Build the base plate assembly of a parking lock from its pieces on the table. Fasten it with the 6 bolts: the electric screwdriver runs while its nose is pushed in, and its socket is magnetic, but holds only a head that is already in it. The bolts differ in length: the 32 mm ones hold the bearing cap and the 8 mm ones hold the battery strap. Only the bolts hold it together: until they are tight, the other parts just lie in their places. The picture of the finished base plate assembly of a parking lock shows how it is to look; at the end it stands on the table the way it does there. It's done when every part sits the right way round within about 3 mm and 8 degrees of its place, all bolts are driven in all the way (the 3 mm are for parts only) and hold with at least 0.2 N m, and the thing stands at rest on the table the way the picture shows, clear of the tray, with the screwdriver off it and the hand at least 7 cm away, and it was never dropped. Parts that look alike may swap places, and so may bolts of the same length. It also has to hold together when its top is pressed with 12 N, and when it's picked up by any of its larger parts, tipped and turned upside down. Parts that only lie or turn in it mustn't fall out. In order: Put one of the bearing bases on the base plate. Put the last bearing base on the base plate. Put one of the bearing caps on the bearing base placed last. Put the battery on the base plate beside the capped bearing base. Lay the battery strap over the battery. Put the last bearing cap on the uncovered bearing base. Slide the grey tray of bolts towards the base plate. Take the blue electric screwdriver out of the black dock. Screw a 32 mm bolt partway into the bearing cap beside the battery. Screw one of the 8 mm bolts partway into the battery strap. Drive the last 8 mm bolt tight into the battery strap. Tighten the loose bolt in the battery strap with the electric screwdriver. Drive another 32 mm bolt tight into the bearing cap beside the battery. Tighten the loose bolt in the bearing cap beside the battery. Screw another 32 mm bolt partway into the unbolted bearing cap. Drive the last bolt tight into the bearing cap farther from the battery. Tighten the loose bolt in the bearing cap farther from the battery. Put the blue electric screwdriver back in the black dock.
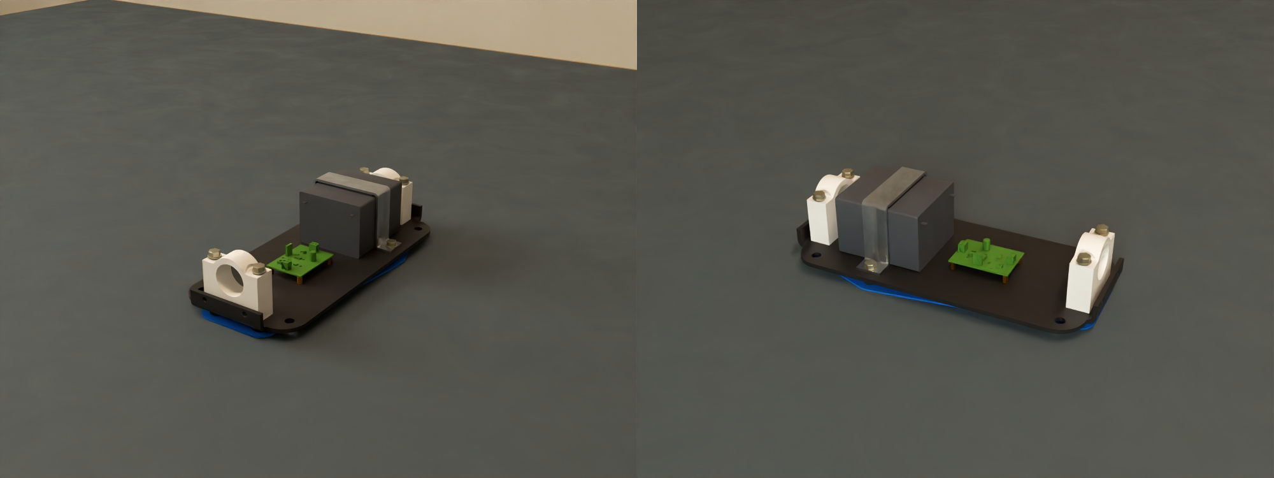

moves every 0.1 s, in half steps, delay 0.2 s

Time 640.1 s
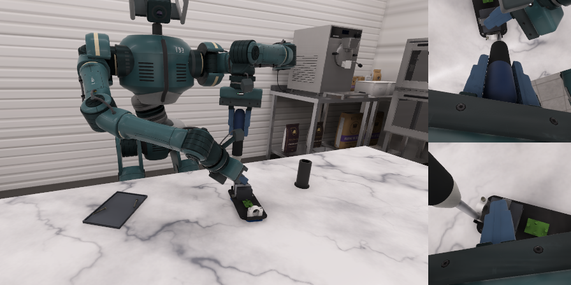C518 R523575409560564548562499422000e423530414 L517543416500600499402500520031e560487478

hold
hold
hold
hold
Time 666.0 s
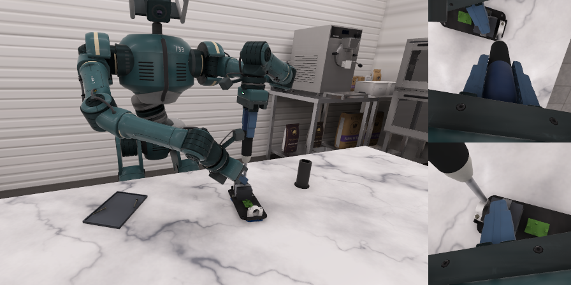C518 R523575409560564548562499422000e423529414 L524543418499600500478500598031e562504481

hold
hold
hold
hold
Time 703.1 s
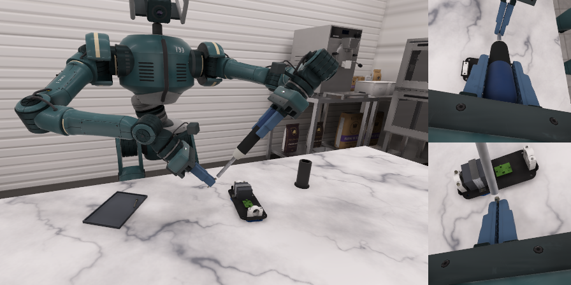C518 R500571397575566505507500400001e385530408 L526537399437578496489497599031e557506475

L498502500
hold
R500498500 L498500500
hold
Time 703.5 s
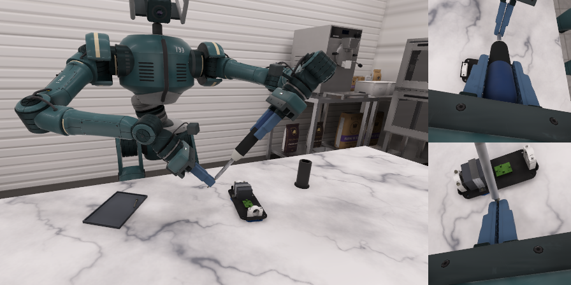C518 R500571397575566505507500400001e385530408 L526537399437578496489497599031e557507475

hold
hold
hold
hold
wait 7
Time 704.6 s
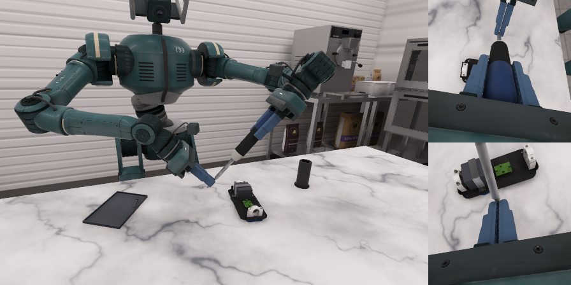C518 R500571397575566505507500400001e385530408 L526537399437578496489497599031e557507475

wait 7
L500498500
L502496500
hold
hold
hold
L498500500
L498502500
hold
hold
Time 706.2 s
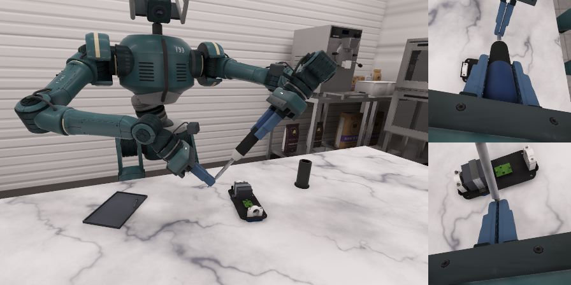C518 R500571397575566505507500400001e385530408 L526537399437578496489497599031e557507475

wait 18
L500498500
L502496500
L502496498
hold
L498500500
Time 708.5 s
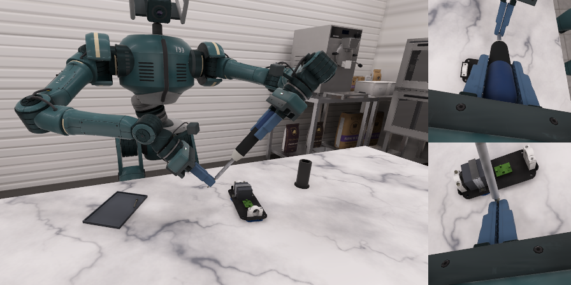C518 R500571397575566505507500400001e385530408 L526537399437577496489497599031e557507475

L496500500
L498500500
L498500500
hold
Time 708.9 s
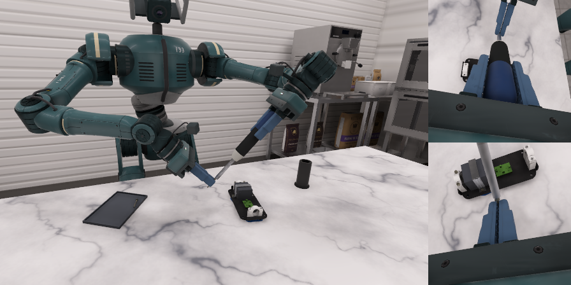C518 R500571397575566505507500400001e385530408 L526537398437578496489497599031e557507475

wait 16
L498500500518478502500
L498500500546442505500
L500500500562420504500
L498498500566414505500
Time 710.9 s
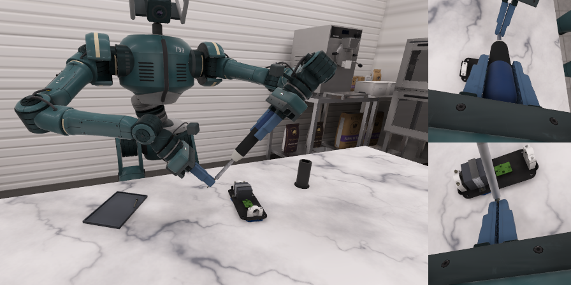C518 R500571397575566505507500400001e385530408 L526537398437578496476486596031e557506475

L498500500568414505500
L500498500568414507500
L500498500550436505500
L500498500522472502500
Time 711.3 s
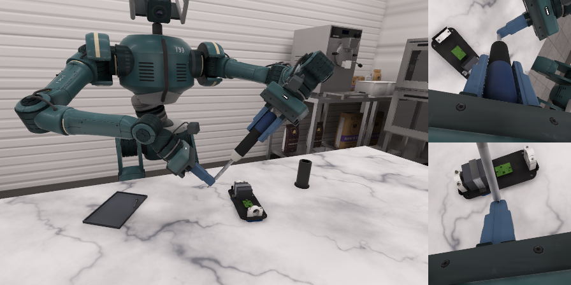C518 R500571397575566506507500400000e386530408 L525538398438578494432450554031e558505476

hold
hold
hold
hold
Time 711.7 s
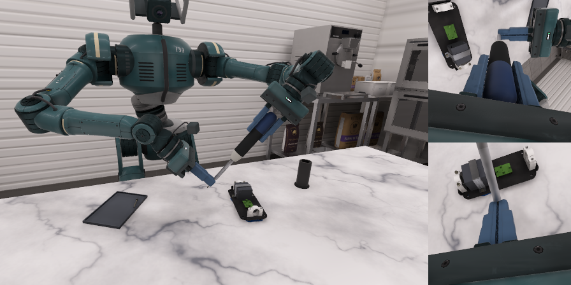C518 R500571397575566505507500400001e385530408 L525538398438579494422440520031e558504476

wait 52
L500500500
R500502500500500500515 L498500500
R500500500500500500510
hold
hold
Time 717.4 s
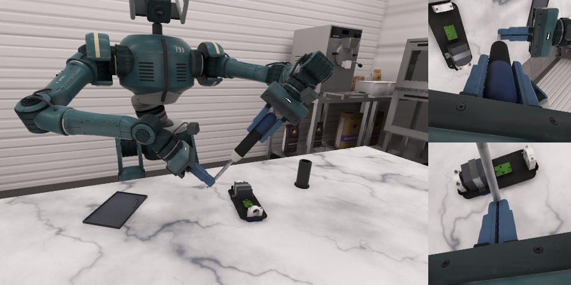C518 R500571397575566505507500400009e385530408 L525538398438579494422441521031e558504476

hold
R494494499 L504494502
R490488501 L508488501500500498500
R496482504 L511480495501500492500
R510478505500498498500 L512474485502500482500
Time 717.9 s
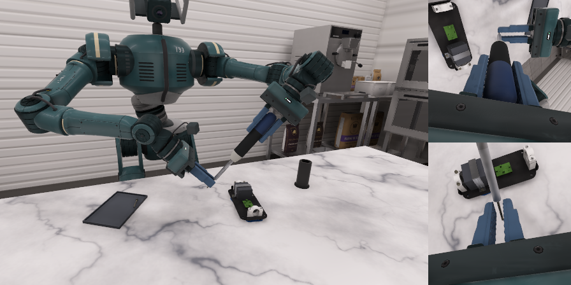C518 R499570397575566505507500400011e384530408 L526537398439579494422441521031e558503476

R539480510500494498500 L513468469502500464500
R565488517500492498500 L512466457503500448500
R580500520500492498500 L511472451504500440500
R583514518500494498488 L509484451504500442500
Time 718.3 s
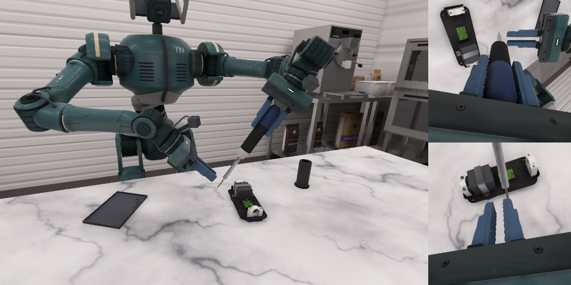C518 R505566398575565508510500401011e392529407 L528532393457590495411458520031e552493468

R571524515500494498500 L508498461503500452500
R551530511 L507508473501500466500
R531534507 L505512486500500482500
R518532504498500498500 L503512494
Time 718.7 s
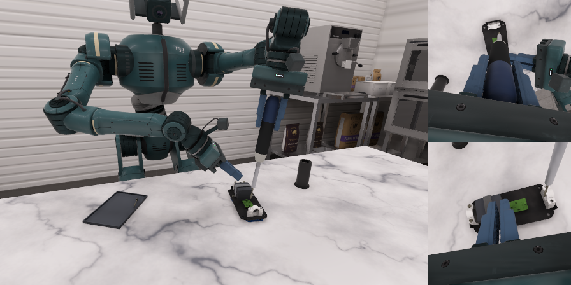C518 R520569402576564511515500401000e405531409 L530529385492600498402493520031e541486460

R508522503
R504512502500500500500
R502506500
hold
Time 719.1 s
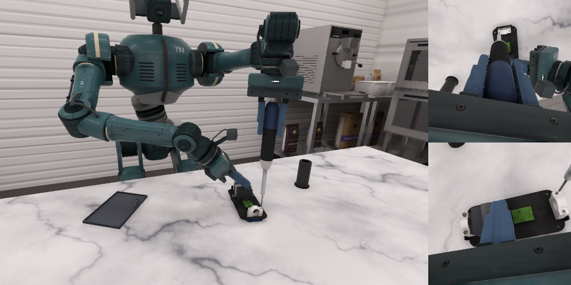C518 R525575403576564512516500401000e410534411 L531532382500600498402500520031e538487458

hold
hold
hold
hold
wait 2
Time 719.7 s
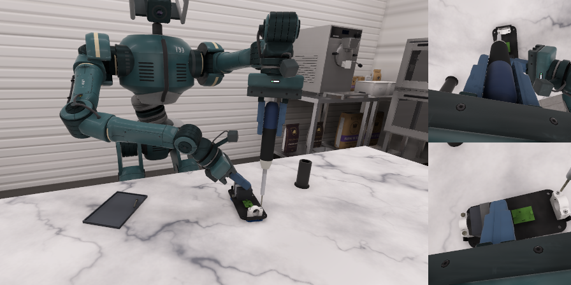C518 R525576403576564512516500401000e410534412 L531532382500600498402500520031e538487458

hold
hold
hold
hold
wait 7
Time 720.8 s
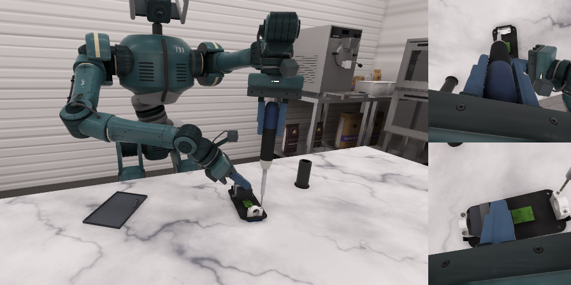C518 R525576403576564512516500401000e410534412 L531532382500600498402500520031e538487458

hold
hold
hold
hold
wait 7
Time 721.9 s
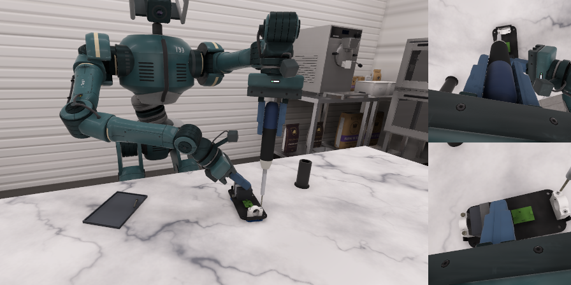C518 R525576403576564512516500401000e410534412 L531532382500600498402500520031e538487458

hold
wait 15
L500500502
L500502504
L502504504
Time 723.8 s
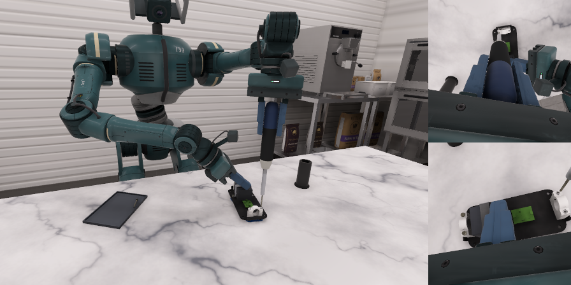C518 R525576403576564512516500401000e410534412 L531532382500600498402500520031e538487458

L500504502
L500504502
hold
L500502500
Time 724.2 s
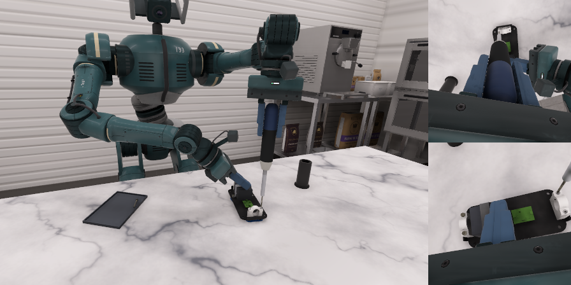C518 R525576403576564512516500401000e410534412 L531533383500600498402500520031e539487459

L498504500
L498506500
L500498500
hold
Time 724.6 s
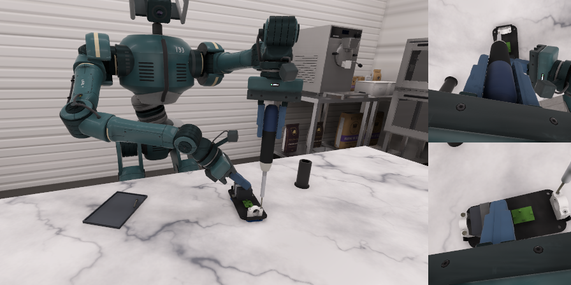C518 R525576403576564512516500401000e410534412 L531534383500600498402500520031e539487459

hold
hold
hold
hold
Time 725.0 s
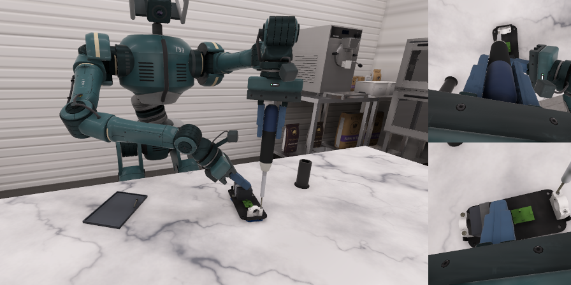C518 R525576403576564512516500401000e410534412 L531534383500600498402500520031e539487459

hold
hold
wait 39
L498498498
hold
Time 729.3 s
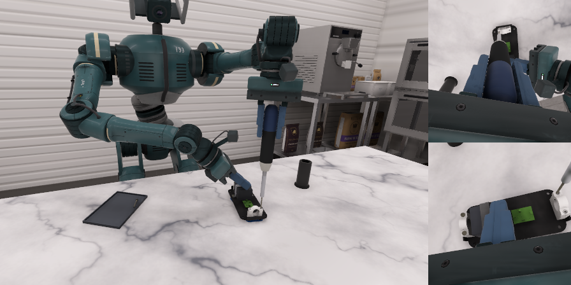C518 R525576403576564512516500401000e410534412 L531534383500600498402500520031e539487459

L500498498
L500498498
L498498500
L498498502
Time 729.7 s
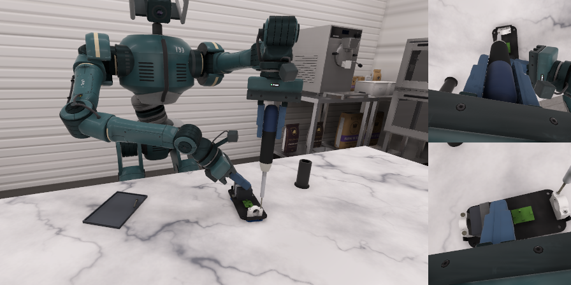C518 R525576403576564512516500401000e410534412 L531534383500600498402500520031e539487458

hold
L502498502
hold
hold
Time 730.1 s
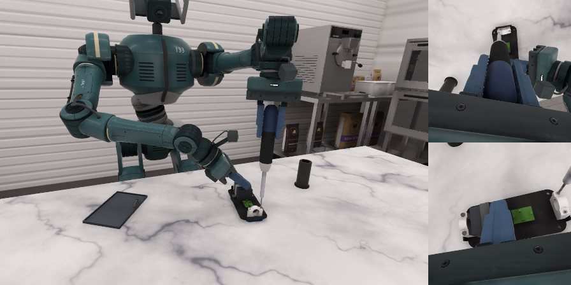C518 R525576403576564512516500401000e410534412 L531534383500600498402500520031e539487458

L498500500
hold
L500502500
L500504498
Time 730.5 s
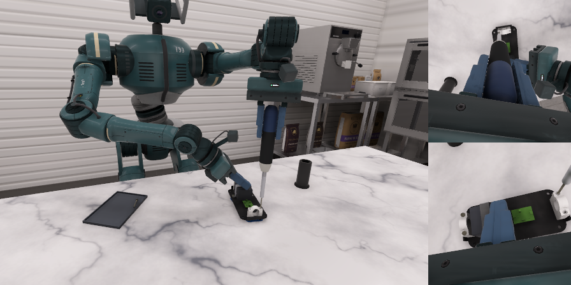C518 R525576403576564512516500401000e410534412 L530534383500600498402500520031e539488458

L500504498
L498504500
L498504500
L500506500
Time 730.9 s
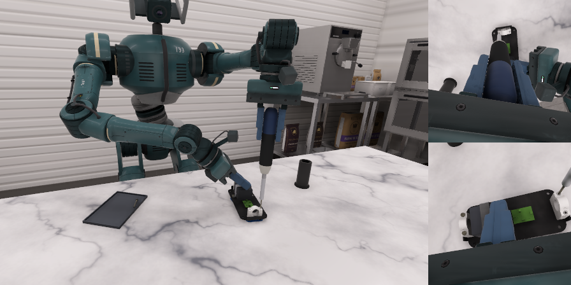C518 R525576403576564512516500401000e410534412 L530536383500600498402500520031e539488458

L500506500
L500506502
L500508502
L500508500
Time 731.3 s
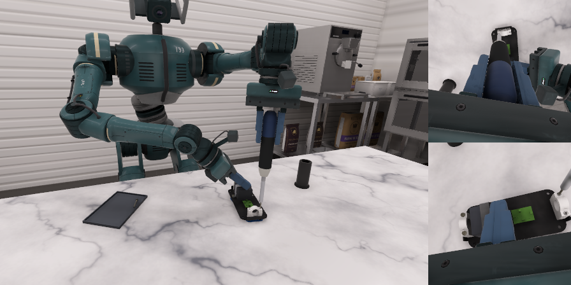C518 R525576403576564512516500401000e410534412 L530537382500600498402500520031e539489458

L500506500
L500504500
L500504500
L500504500
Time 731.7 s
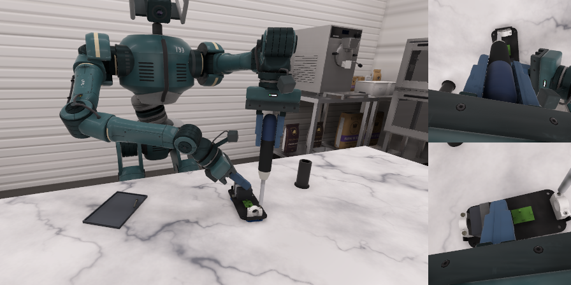C518 R525576403576564512516500401000e410534412 L530539383500600498402500520031e539490458

L500504500
L500498500
hold
hold
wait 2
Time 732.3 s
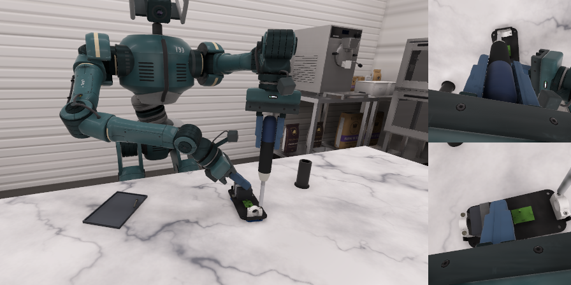C518 R525576403576564512516500401000e410534412 L530540382500600498402500520031e539491458

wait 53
L502498500
hold
L500498502
hold
L498498500
hold
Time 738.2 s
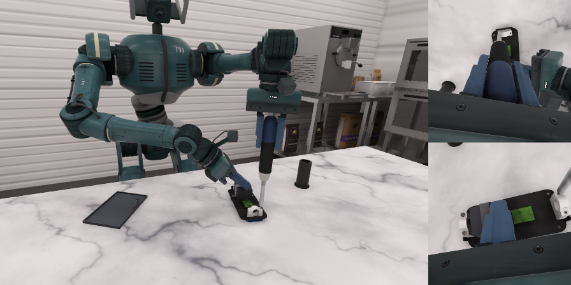C518 R525576403576564512516500401000e410534412 L531540383500600498402500520031e540491458

L500498498
hold
L500500502
hold
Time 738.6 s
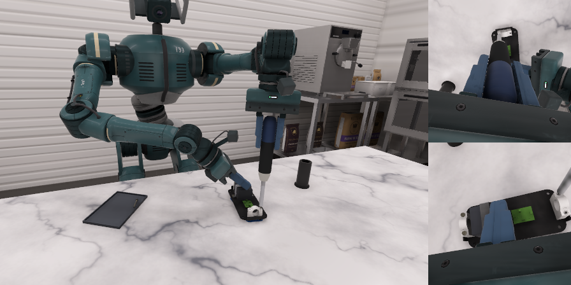C518 R525576403576564512516500401000e410534412 L531540382500600498402500520031e539491458

hold
L500502500
hold
L500498500
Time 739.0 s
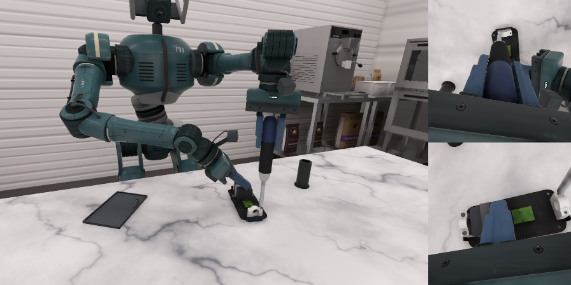C518 R525576403576564512516500401000e410534412 L531540383500600498402500520031e539491458

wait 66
L500502500
L500508500
L500512500
L500514500
L500512500
hold
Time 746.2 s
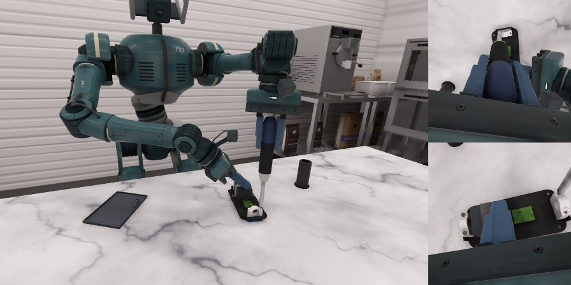C518 R525576403576564512516500401000e410534412 L531540383500600498402500520031e539491458

hold
L500512500
hold
hold
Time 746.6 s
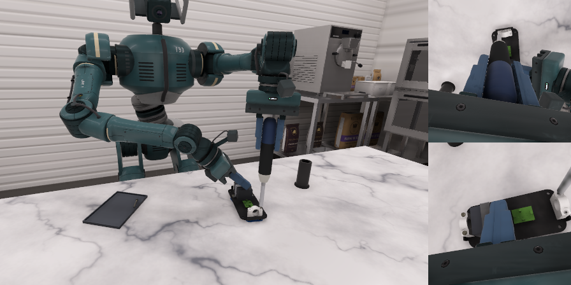C518 R525576403576564512516500401000e410534412 L531541383500600498402501520031e539491458

hold
hold
hold
hold
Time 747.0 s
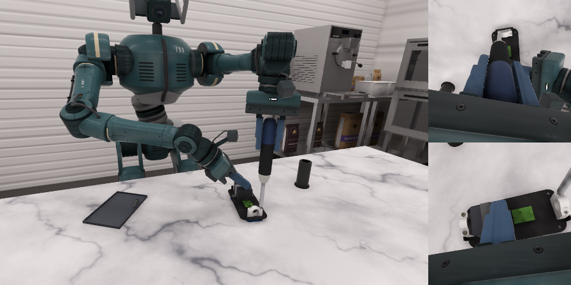C518 R525576403576564512516500401000e410534412 L531541383500600498402501520031e539491458

hold
L500510500
hold
L500512500
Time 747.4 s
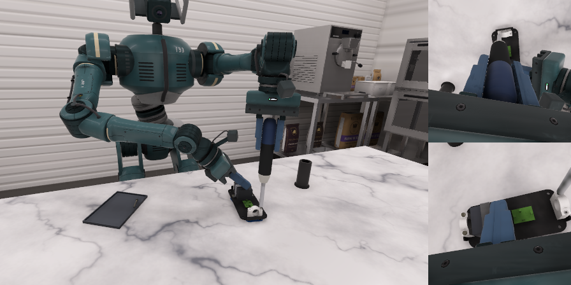C518 R525576403576564512516500401000e410534412 L531541383500600498402501520031e539491458

hold
hold
hold
hold
